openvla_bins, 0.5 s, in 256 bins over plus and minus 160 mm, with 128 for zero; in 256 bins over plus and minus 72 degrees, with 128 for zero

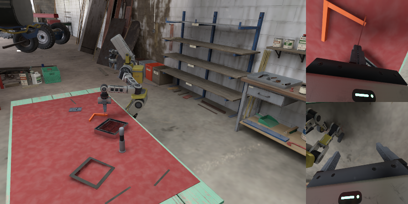R -511 -435 2565, -3 91 40, -67 -32 67, 110. L -427 76 1787, -5 93 36, 99 0 14, 0. Base. Camera 894, 3 -91 -40

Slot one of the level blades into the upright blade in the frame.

128 128 128 128 128 128 255 161 160 54 125 158 140 0 128 128 128
